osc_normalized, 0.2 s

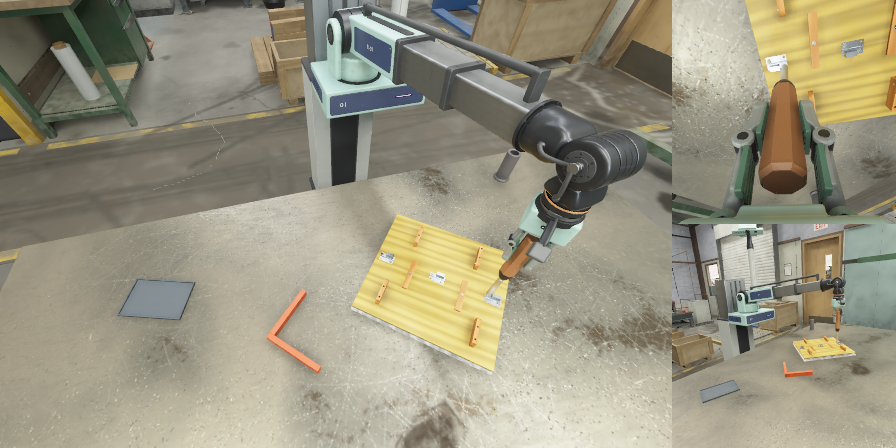R 812 83 183, 1 0 -100, -77 -63 0, 27. Base. Camera 1029 -334 670, -61 16 -77, 26 96 -1

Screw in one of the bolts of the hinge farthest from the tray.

[0.000, -0.005, 0.003, 0.000, 0.000, 0.000, 0.80, 0.000, 0.000, 0.000]
